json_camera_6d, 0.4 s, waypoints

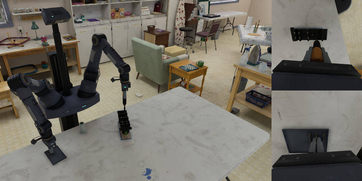R -585 421 1396, -1 87 50, -74 -34 58, 2. L -86 41 1550, -2 87 50, -10 -50 86, 28. Base. Camera 1081, 1 -87 -50
{"right": {"position": [-0.585, 0.421, 1.396], "rotation": [-0.673, 0.362, -0.645, -0.740, -0.340, 0.581], "gripper": 0.002}, "left": {"position": [-0.086, 0.041, 1.550], "rotation": [-0.994, 0.036, -0.099, -0.104, -0.495, 0.862], "gripper": 0.028}, "base": [0.000, 0.000, 0.000]}

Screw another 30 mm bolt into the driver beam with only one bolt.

{"right": {"position": [-0.565, 0.410, 1.367], "rotation": [-0.833, 0.348, -0.430, -0.546, -0.391, 0.741], "gripper": 0.000}, "left": {"position": [-0.085, 0.046, 1.552], "rotation": [-0.994, 0.038, -0.098, -0.104, -0.495, 0.863], "gripper": 0.000}, "base": [0.000, 0.000, 0.000]}
